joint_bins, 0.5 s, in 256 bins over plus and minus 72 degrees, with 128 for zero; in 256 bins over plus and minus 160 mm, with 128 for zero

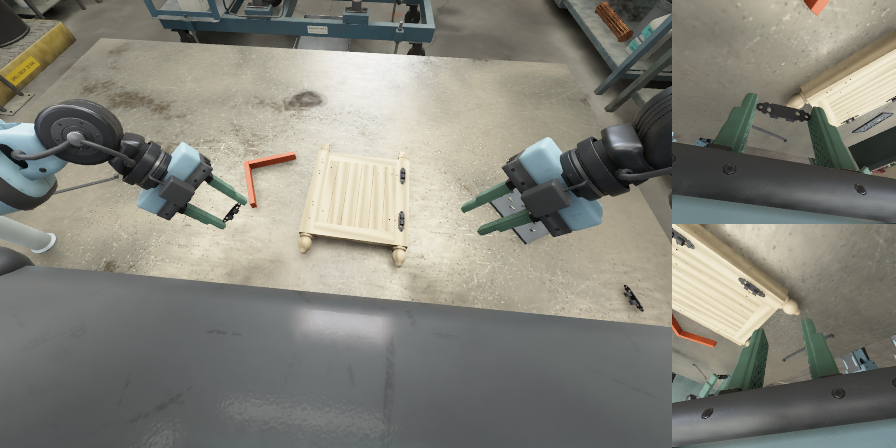R joints 84 63 -48 129 -83 82 103, 398 -203 916, 0 47 -88, -68 -64 -34, 34. L joints 98 73 -77 125 -75 61 85, 399 226 863, -2 -56 -83, 67 -62 41, 51. Torso joints 369. Base. Head 5 63. Camera 191 6 1250, 46 4 -89, 10 -100 0

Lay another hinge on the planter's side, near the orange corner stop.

126 108 126 125 119 117 100 64 125 107 123 127 131 99 178 112 127 128 128 128 128 128
